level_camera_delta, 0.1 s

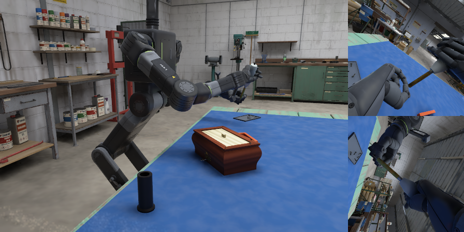R 431 131 1327, 95 13 29, -24 -30 92, 0, tips 18 67 115, 20 78 126, 4 42 122, -12 59 120, -27 79 109. L 358 249 1380, 20 31 -93, -98 -1 -21, 0, tips 18 -43 106, 20 -51 107, 6 -45 64, -10 -42 57, -22 -41 52. Base. Camera 401, 0 24 97, 100 1 0

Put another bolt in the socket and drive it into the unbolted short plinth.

R499503502500501499500t502521485i500495500m501491495r500500500l500500500 L500497498500500499500t502486490i502514491m500500500r500500500l501500499 B500500500
